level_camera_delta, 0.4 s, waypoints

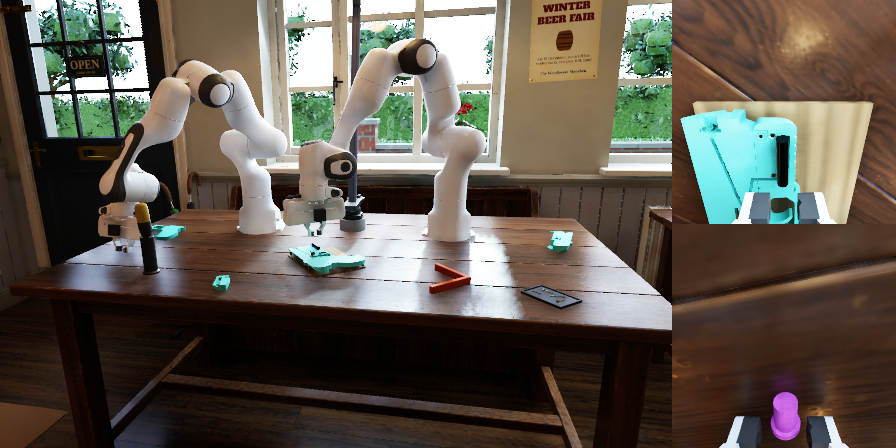R -728 457 1499, -8 98 -20, 92 -1 -39, 28. L -76 395 1424, 0 100 0, 90 0 44, 16. Camera 474, -1 25 97, 100 2 0

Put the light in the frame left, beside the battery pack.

R500500500500500500472
